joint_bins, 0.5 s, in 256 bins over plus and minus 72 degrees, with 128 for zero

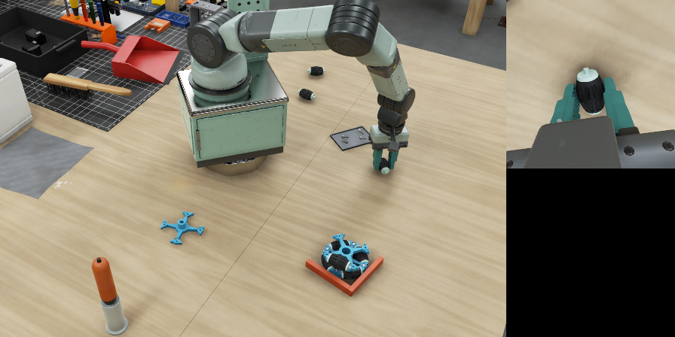R joints -39 65 36 107 -70 34 -47, 180 389 24, 0 0 -100, 18 98 0, 32. Camera 1254 -290 1082, -72 20 -66, 27 96 0

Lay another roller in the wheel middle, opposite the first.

133 119 131 132 138 133 133 73
